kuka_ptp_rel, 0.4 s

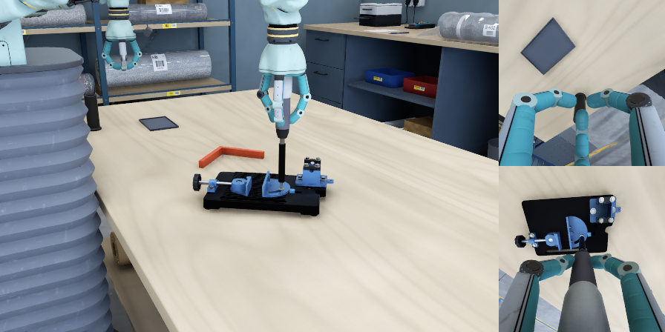R joints 108 44 -120 88 -101 85 -97, 549 -306 188, 2 2 -100, 34 -94 -1, 21, tips 0 -20 146, 15 11 146, -15 7 145. L joints 74 73 -68 115 -133 120 -100, 403 401 199, -1 0 -100, -17 -99 0, 17, tips 0 16 133, 15 -9 133, -14 -8 133. Torso joints 365. Base. Camera 49 -1140 438, 43 84 -34, 89 -46 -1

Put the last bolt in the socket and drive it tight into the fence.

R: PTP_REL {A1 -0.45, A2 0.00, A3 0.03, A4 0.22, A5 -0.19, A6 -0.47, A7 0.49}
R: GRIP(6.0)
R: SET_index({index_x 0.0, index_y 0.9, index_z 1.0})
L: GRIP(16.5)
